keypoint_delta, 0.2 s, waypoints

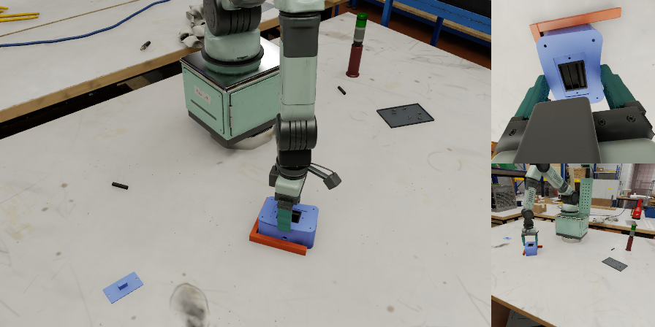R 97 745 709, 1 100 0, 31 0 95, 81. Camera 816, 0 65 76, 100 0 0

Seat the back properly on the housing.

R500493501503499508497499490
